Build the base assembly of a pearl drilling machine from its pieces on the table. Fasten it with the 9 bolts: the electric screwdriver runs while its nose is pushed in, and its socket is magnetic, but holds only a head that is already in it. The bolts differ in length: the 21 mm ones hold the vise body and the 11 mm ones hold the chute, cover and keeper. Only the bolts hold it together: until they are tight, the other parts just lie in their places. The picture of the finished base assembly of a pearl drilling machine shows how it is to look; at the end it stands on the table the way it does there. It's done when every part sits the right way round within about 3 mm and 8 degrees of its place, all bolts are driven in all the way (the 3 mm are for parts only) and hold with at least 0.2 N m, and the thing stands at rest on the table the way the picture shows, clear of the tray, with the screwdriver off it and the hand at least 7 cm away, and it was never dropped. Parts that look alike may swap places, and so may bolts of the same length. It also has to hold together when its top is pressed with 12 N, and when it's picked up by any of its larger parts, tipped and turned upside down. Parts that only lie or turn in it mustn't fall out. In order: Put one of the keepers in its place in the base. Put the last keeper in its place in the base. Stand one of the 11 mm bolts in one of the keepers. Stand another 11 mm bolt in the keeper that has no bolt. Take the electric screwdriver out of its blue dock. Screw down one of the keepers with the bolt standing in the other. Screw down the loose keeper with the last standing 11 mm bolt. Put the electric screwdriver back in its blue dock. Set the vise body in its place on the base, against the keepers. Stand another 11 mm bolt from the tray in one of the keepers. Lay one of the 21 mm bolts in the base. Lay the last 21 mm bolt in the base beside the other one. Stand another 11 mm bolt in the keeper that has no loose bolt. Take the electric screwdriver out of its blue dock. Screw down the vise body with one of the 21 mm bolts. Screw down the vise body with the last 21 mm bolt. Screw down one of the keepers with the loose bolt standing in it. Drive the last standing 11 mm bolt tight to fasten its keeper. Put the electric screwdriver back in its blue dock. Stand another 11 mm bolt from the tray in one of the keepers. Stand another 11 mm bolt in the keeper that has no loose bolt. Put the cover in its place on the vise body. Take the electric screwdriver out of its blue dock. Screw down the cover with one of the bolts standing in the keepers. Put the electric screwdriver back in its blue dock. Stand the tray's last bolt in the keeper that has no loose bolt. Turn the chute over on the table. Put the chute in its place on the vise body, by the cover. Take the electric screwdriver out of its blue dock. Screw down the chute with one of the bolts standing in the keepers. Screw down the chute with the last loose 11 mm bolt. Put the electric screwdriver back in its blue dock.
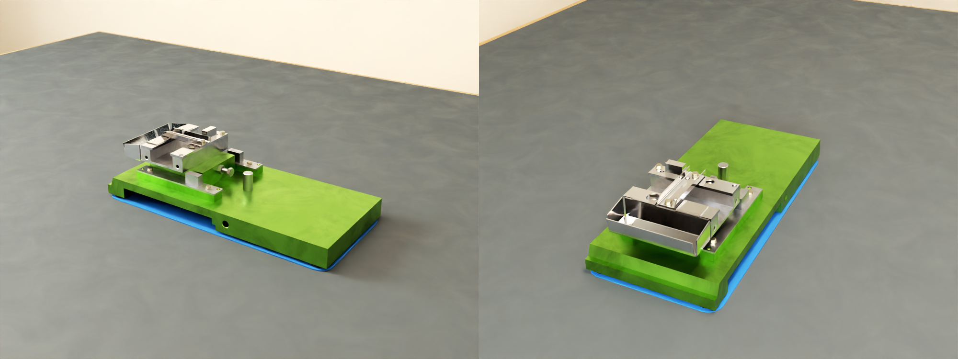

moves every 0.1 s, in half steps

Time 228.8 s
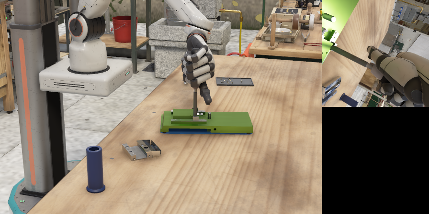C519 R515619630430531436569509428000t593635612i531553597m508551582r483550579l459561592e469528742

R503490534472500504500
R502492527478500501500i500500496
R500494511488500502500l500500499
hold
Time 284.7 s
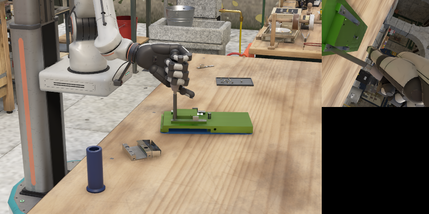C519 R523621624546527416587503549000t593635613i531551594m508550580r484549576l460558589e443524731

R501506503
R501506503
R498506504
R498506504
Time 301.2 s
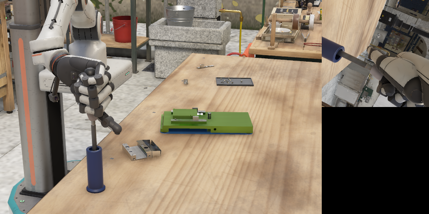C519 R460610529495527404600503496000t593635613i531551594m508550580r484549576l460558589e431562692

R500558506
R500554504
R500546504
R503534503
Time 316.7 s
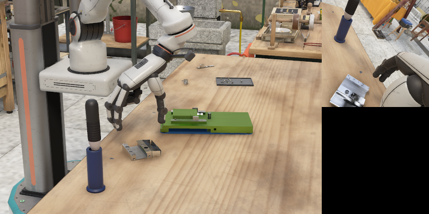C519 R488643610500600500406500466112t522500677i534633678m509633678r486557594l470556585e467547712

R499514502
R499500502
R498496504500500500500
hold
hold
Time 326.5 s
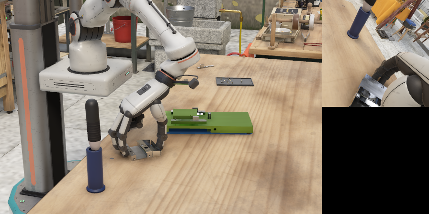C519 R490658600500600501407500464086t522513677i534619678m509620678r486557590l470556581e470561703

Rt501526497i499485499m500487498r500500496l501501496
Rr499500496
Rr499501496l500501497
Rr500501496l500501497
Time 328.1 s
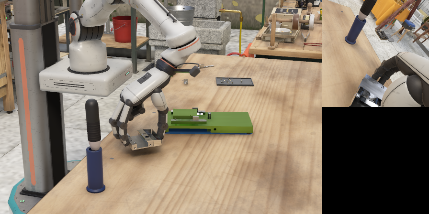C519 R491649600500600501407500464085t522513676i534619678m509619678r486561579l469559572e470559704

hold
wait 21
R498492504500498500500
R504472506497494501500
R509450510493488501500
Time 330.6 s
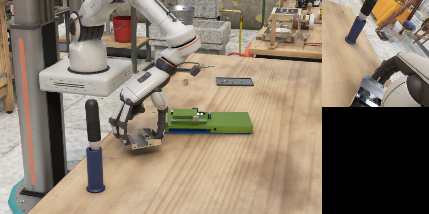C519 R491648600500600500407500462085t522513676i534619678m509619678r486561579l469559572e470557705

R515450515491478505500
R518466519492470510500
R520478519493466512500
R515480517493466512500
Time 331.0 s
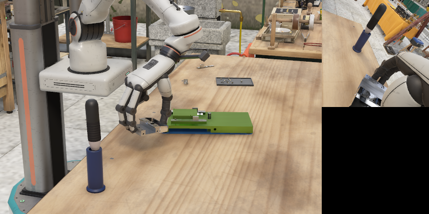C519 R494640603494600494418492444085t522513676i534619678m509619678r486561579l469559572e469546713

R513484516492466510500
R513484516492466508500
R513486516494464508500
R513486516495464507500
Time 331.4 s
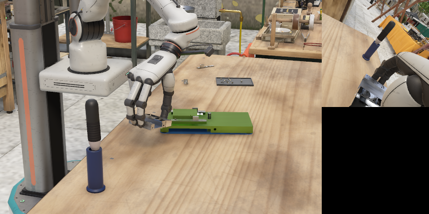C519 R497637605490599487437483425085t522513676i534619678m509619678r486561579l469559572e466538721

R512486518493466506500
R512486518494466504500
R512488518496464505500
R511490515497464503500
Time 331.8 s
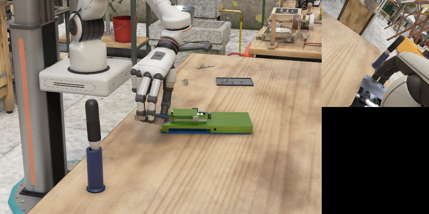C519 R501635608489597480460478411085t522513676i534619678m509619678r486561579l469559572e462531728

R511490515496464500500t503527497
R509490515496464500500
R508490516497464501500
R510492517498464499500
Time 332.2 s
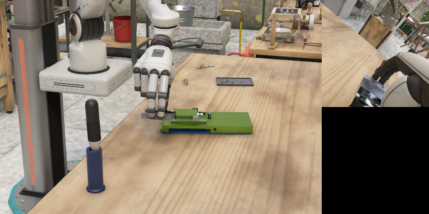C519 R504634611494597476486475404085t523513676i534619678m509619678r486561579l469559572e457526733

R510492517498462499500
R509492515499462497500t501526497
R509492515499464497500
R509492515501464498500
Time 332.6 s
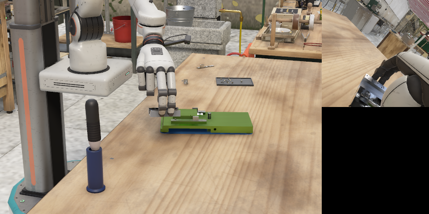C519 R507633615501597474514474404085t523513676i534619678m509619678r486561579l469559572e451523737

R511492515501464498500t501526498
R510490513501464498500
R511494515503464497500
R512494514503464497500
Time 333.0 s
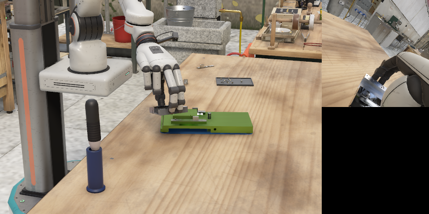C519 R510633618508597477540475412085t523513676i534619678m509619678r486561579l469559572e448522738

R512492514503464499500
R512492514503464499500
R510492513504464500500t500526497
R509494510504464502500
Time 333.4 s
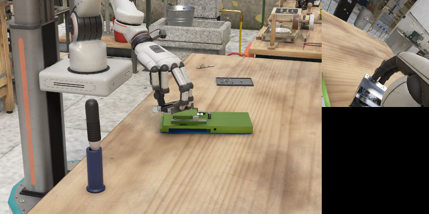C519 R513632622513597482563477426085t522513676i534619678m509619678r486561579l469559572e445522736

R511494511504464502500
R512496514504464502500t501526498m499488499
R512496514505464504500
R512498512505464504500
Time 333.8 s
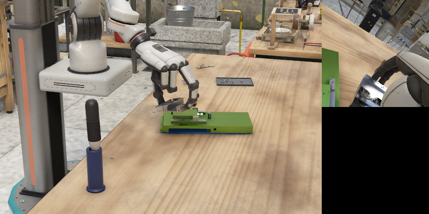C519 R516632625514598489582482446085t522513676i534619678m508619678r486561579l469559572e445525731

R512498512504464506500m500488498
R512498512504466506500
R514498513502466505500
R516500513501466507500
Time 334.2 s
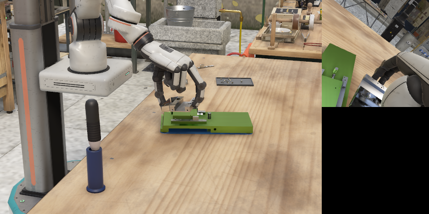C519 R518632629511599494594488470085t522513676i534619678m508619678r486561579l469559572e447528725

R516500513502466510500
R517502516502466510500
R518510519503472508500
R517514520504482506500
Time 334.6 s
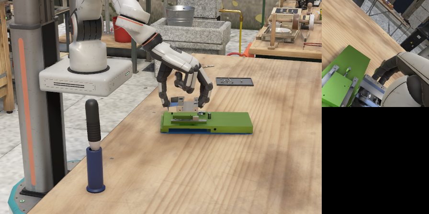C519 R522634632505600498600495493085t522513676i534619678m508619678r486561579l469559572e451533720

R509508515504490502500
hold
hold
hold
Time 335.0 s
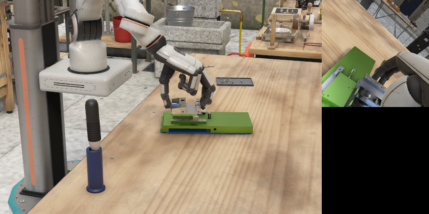C519 R523636634504600500600496498085t522513676i534619678m508619678r486561579l469559572e452534718

hold
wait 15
R498498510
R491502527
R487504542
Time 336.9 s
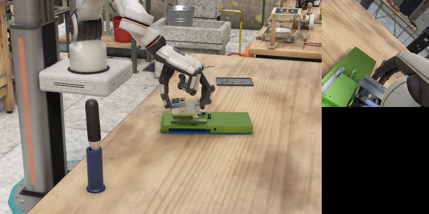C519 R522636636504600500600496498085t522513676i534619678m508619678r486561579l469559572e451533720

R484502549
R483504551
R485506550
R488512545500500500500t500526498
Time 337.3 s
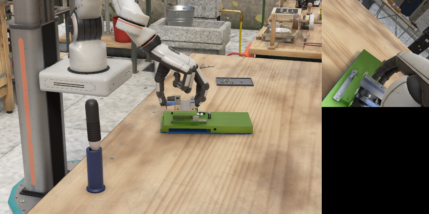C519 R519638646504600499600496498085t522513676i534619678m508619678r486561579l469559572e449528727

R490518539
R491522531
R495522517t501526498
R499516508
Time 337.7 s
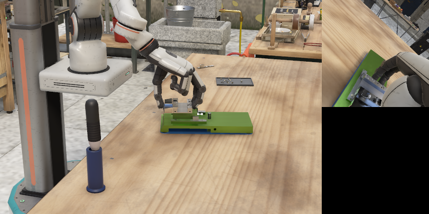C519 R518643653504600499600496497085t521513677i534619678m508619678r486561579l469559572e448526730

R500508504t502526498
hold
hold
hold
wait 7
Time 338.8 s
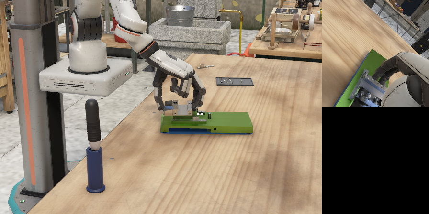C519 R518644653504600500600496497085t521513677i534619678m508619678r486561579l469559572e448526729

R499496502498500499500
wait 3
Rt502526498
hold
R499498502500502500500
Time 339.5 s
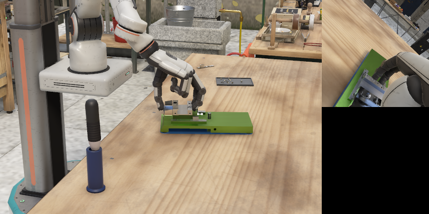C519 R518644653504600499600496497085t521513677i534619678m508619678r486561579l469559572e448526730

R499500502
R499502502
R500504500
R498504499
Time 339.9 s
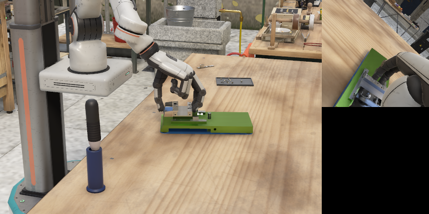C519 R518645653504600499600496497085t521513677i534619678m508619678r486561579l469559572e448526729

R497502501
R499502502
R499496502
hold
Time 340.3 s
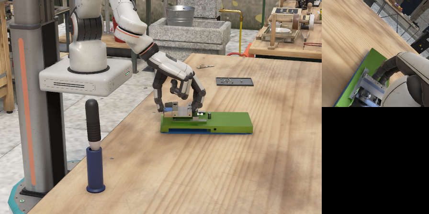C519 R518645653504600499600496497085t521513677i534618678m509619678r486561579l469559572e448526729

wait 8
R501498503
Rt502527497
R501500503
R500500504
R500498506i499487499
R496498505
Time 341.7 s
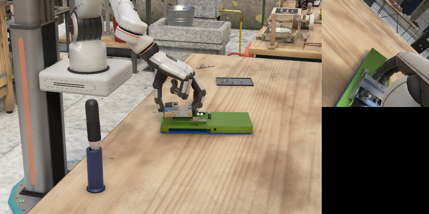C519 R518646653504600499600496497085t521513676i534618678m508619678r486561579l469559572e448526729

R495498502
R496500498
R499498497
R499498497
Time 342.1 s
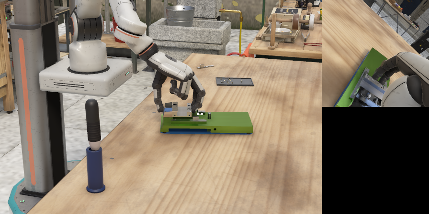C519 R517646653504600499600496497085t522513676i534619678m508619678r486561579l469559572e448526729

R501498498t502526498
R503498499i499486499
R504498500
R506498502
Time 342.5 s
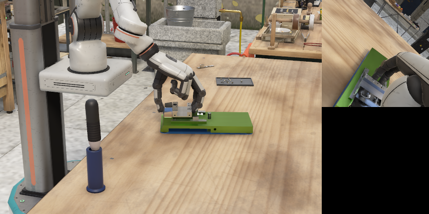C519 R518646653504600499600496497085t522512677i534618678m509618678r486561579l469559572e449527729

R503498503i499487499
R499498502
Rt501528497
hold
R499498502
Rt501527497
hold
hold
R499498502
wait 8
Rt501526498m499490499
R499500502t500512500i500494500m500495500
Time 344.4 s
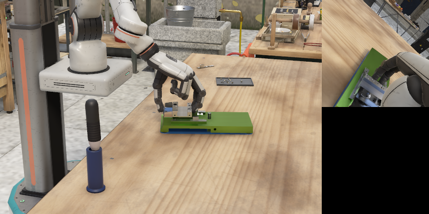C519 R518646653504600499600496497085t522512677i534618678m508618678r486561579l469559572e448526729

R497500501t500499500i500501500m501500500
Rm500501500
Rt500499500i500502500m500502500
Rt500498500i500502500
R500498500t500497500i500503500m500503500
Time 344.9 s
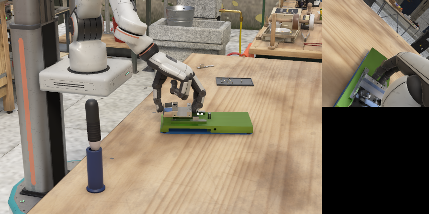C519 R518646653504600499600496497090t522510677i534621678m509621679r486561579l469559572e448526729

Rt500492500i500508500m500508500r500499502l500499502
Rt500490500i500512500m500512499r500497509l501497508
Rr500498506l501498506
Rt500497500i499504500r500499504l502497505
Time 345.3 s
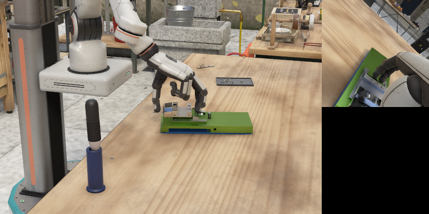C519 R518646653504600499600496497111t522500677i534633678m509632678r486558586l469557578e448527729

Rm500501500r500498505l501498504
hold
Rr500499504
Rr500500503l500501502
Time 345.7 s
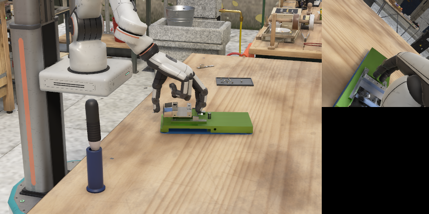C519 R518646653504600499600496497113t522499677i533633678m509633678r486556592l470555582e448527729

Rr500501502
Rr500501502l500501502
hold
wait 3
R498490499
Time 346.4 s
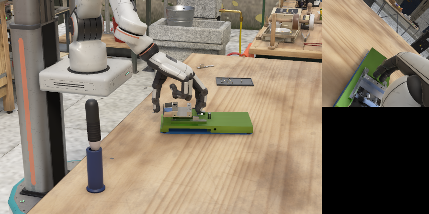C519 R518646653504600499600496497113t522499677i533633678m509633678r486557594l470556585e448527729

R500470494
R503454484
R510456472
R513464464
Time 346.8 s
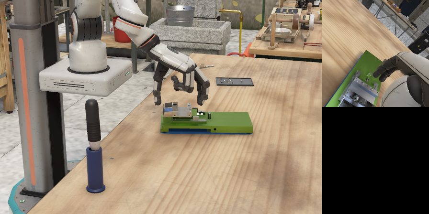C519 R519637648504600499600496497113t522499677i533633678m509633678r486557594l470556585e448526729

R513474464
R508482471
R504492486
hold
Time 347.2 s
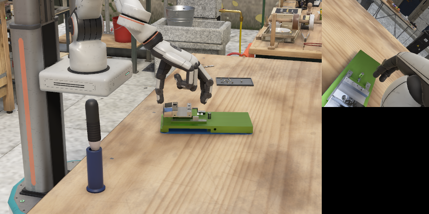C519 R521635643504600499600496497113t522499677i533633678m509633678r486557594l470556585e449529726

hold
R499496502
hold
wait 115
Rt500497500i498504500m499486498
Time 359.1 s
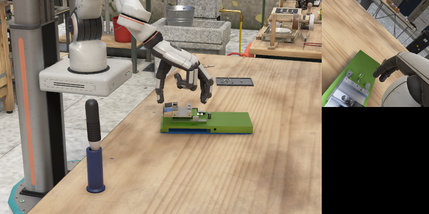C519 R521634643504600499600496497113t522499677i533633678m509633678r486557594l470556585e449528726

Rt500492500i494509500m498456482
Rt500488499i491512499m499435449
Rt500489498i491510498m501449441
Rm502477457
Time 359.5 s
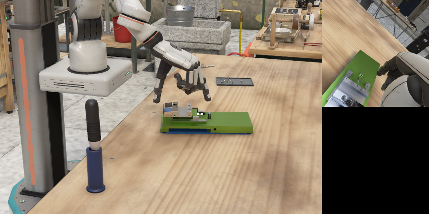C519 R521634643504600499600496497098t522486675i523647677m508564621r486557594l470556585e449528726

hold
Rt500499500m500498491
Rm500500493
hold
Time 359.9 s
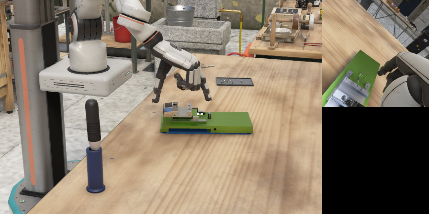C519 R521634643504600499600496497099t521484675i522648676m509561606r486557594l470556585e449528726

hold
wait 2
R510494513500496500500t500511502i500488502
R531486530500492500500t500517502i500482502
R551482550500482500500t500516501i500484501
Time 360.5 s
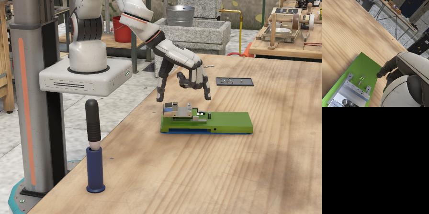C519 R524633645504600499600496500083t522495677i522636678m509562606r486557594l470556585e450528727

R562486565500468500500t500511500i500488500
R565492573500456500500t500510500i500488500
R562494578500450500500t500513500i500488500
R559494581502448501500t500511500i500489500
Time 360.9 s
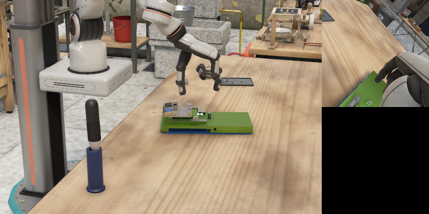C519 R537631660504600499596497529059t522510677i522619678m509562606r486557594l470556585e456529728

R558494585502444501500t500510500i500495500
R554498588502442501500t500501500i500496500
R552498589502442501500t501513499i501484499m500500497r500500497l500500498
R549500590502442501500t501527496i502470495m500499495r500500496l501500496
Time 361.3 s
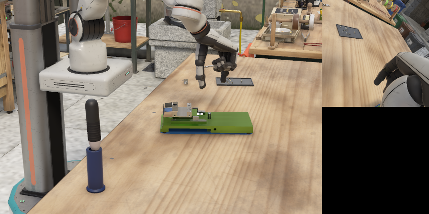C519 R550631679502600500575498566045t522520677i522609678m509562605r486557593l470556584e466533728

R544502590503442499500t501530495i502472494r500500496
R542502596503440499500t499490501i498516502m500500503r500500502l500500502
R541502600502440501500t499478503m500500503l500500503
R538504601502440501500i498523503m500501503
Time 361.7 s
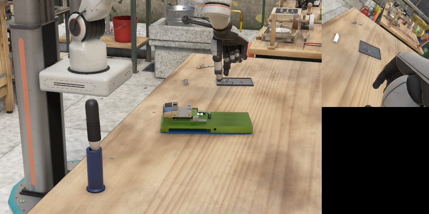C519 R559631699502600500538499592036t522527676i521607678m509561604r486557593l470556584e476537731

R531506596502440501500m500501501r500500501l500500501
R527508596502440501500
R524506597502442501500
R519508599501442503500
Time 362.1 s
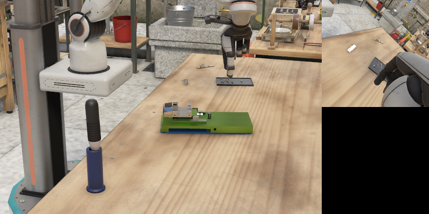C519 R566633720501600501494499600047t522520677i521613678m509562605r486557594l470556585e487542737

R515512599501440503500
R512516601502442501500
R509518602500442500500
R505518602500444500500
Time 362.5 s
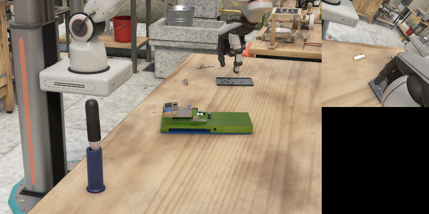C519 R569636741501600500451500587047t522520677i521613678m509562605r486557594l470556585e496546748

R500518604500448500500
R495520600500452500500
R491522598502454501500
R490526585502464501500
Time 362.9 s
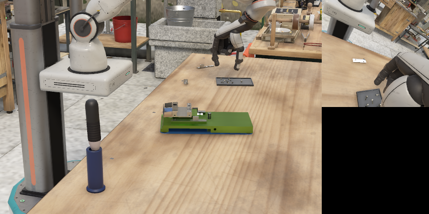C519 R569641763501600500422500562047t522520677i521613678m509562605r486557594l470556585e500548761

R491532574500478500500
R489540556500488500500
R490542535
R494532515
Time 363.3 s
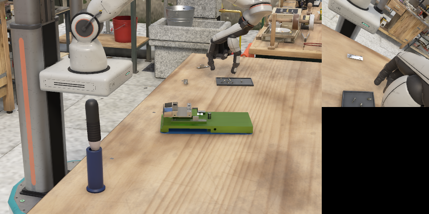C519 R568649776500600500415500553047t522520677i521613678m509562605r486557594l470556585e502549768

hold
R498500499
hold
hold
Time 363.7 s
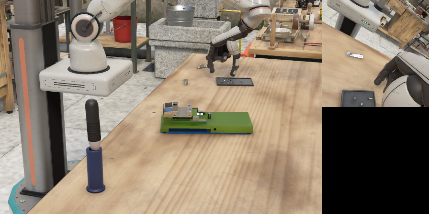C519 R567651777500600500415500553047t522520677i521613678m509562605r486557594l470556585e502550768

hold
hold
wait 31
R486494496503500503500
R472488490508500512500
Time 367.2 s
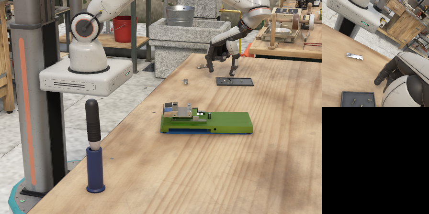C519 R566651776498600502415497553047t522520677i521613678m509562605r486557594l470556585e502549767

R462488486511500515500
R463498484512500518500
R467510486510500517500
R476518490
